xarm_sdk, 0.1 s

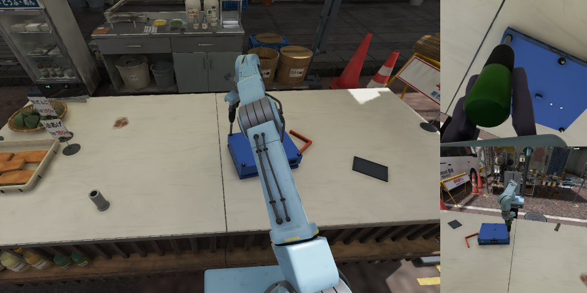R 795 66 259, 15 16 -98, 71 -70 0, 31. Base. Camera 19 180 802, 69 -4 -72, -6 -100 0
arm.set_servo_cartesian([794.9, 65.6, 259.1, -179.7, -12.7, 45.2])
arm.set_gripper_position(363)
base.move(0.0, 0.0, 0.0)

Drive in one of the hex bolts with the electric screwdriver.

arm.set_servo_cartesian([797.7, 65.6, 255.0, -181.1, -12.1, 45.3])
arm.set_gripper_position(5)
